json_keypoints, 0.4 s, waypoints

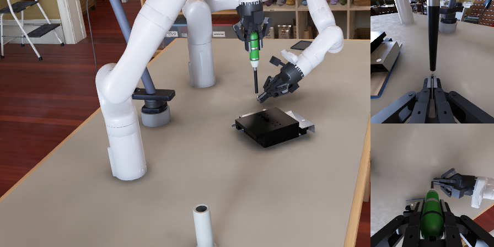R 319 149 228, 1 -2 -100, 77 64 0, 31. L 339 165 33, -68 -57 -47, -64 77 0, 2. Camera 810 -1582 851, -36 82 -44, 93 35 -12
{"right": {"points": [317.5, 151.7, 347.9, 299.6, 133.2, 228.0, 338.4, 165.7, 227.9]}, "left": {"points": [419.9, 233.4, 89.4, 331.8, 173.7, 32.9, 346.0, 156.8, 32.9]}}

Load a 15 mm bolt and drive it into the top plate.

{"right": {"points": [319.3, 151.3, 340.0, 313.0, 142.5, 220.1, 328.6, 155.6, 220.0]}, "left": {"points": [419.9, 233.4, 90.4, 332.4, 172.9, 33.9, 345.3, 157.6, 33.9]}}
